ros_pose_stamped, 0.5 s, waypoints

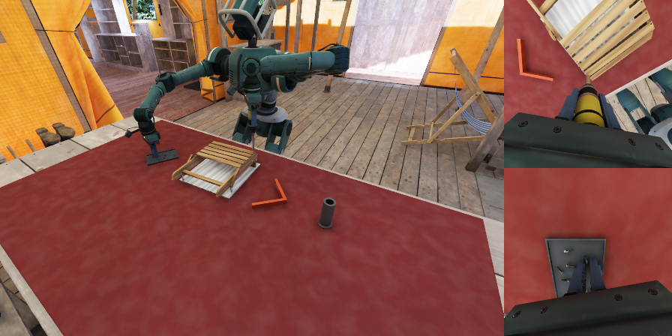R 572 -230 15, 0 0 -100, -29 -96 0, 9. L 379 238 227, 0 0 -100, -71 -71 0, 34. Base. Camera 1087 734 598, -67 -48 -57, -57 82 -2
right_pose: {position: {x: 0.5721, y: -0.2302, z: 0.0151}, orientation: {x: -0.989, y: 0.146, z: 0.001, w: 0.002}}
right_gripper: {position: 0.0090}
left_pose: {position: {x: 0.3787, y: 0.2382, z: 0.2271}, orientation: {x: -0.924, y: 0.383, z: 0.000, w: 0.001}}
left_gripper: {position: 0.0342}
base: {forward: 0.0000, left: 0.0000, turn_left: 0.000}

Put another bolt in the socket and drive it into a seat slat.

right_gripper: {position: 0.0095}
left_pose: {position: {x: 0.3790, y: 0.2403, z: 0.2266}, orientation: {x: -0.924, y: 0.383, z: -0.001, w: 0.001}}
left_gripper: {position: 0.0000}
